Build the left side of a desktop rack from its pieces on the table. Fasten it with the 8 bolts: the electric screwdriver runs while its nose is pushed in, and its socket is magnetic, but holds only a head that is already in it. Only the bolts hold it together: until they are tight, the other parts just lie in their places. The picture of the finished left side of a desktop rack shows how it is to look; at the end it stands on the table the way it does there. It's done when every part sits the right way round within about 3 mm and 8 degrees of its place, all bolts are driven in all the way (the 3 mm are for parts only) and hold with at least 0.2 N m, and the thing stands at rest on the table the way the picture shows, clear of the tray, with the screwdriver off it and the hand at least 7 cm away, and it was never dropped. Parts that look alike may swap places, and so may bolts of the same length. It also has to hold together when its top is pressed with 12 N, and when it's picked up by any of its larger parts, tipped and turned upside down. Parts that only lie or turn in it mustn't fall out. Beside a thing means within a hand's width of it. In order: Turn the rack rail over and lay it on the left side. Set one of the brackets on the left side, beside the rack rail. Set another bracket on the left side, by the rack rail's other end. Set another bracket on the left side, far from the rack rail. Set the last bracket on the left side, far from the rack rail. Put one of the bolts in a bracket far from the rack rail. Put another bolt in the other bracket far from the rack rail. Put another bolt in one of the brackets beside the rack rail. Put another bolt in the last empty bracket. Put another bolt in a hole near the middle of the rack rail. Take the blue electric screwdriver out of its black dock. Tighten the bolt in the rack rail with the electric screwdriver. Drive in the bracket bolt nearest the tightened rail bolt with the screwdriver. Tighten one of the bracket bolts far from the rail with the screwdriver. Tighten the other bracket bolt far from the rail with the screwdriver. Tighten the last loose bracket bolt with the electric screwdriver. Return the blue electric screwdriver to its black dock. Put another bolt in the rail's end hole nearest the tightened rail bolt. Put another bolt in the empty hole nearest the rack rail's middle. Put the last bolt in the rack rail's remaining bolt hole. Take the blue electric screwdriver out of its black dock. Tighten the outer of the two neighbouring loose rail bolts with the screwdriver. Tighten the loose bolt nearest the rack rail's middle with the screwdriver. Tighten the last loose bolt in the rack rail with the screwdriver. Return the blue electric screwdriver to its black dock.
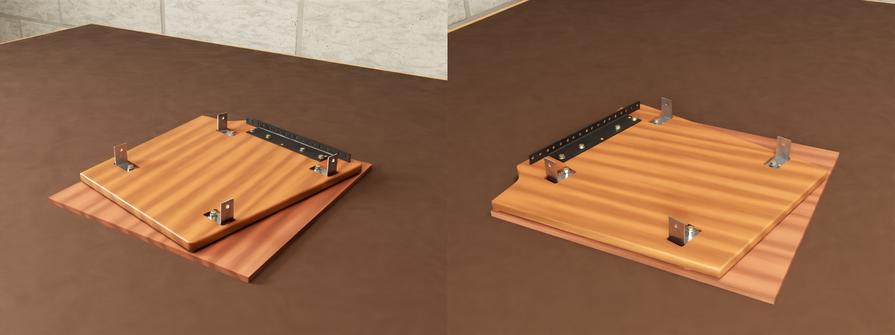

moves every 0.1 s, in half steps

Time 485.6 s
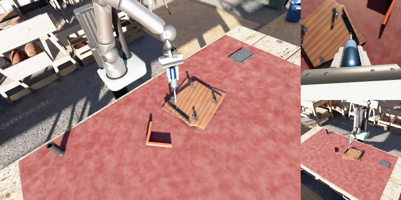C551 R509657402503592462405490470032e434563464

R501492478544468513500
R503498477541468509500
R502498486533474504500
R503500490520484501500
R501502494510490501500
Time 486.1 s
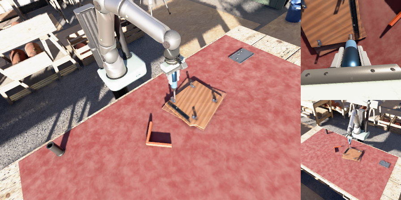C551 R510656397501600495417498445032e439568451

R498506496504496501500
R498504498
hold
hold
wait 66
R500500500
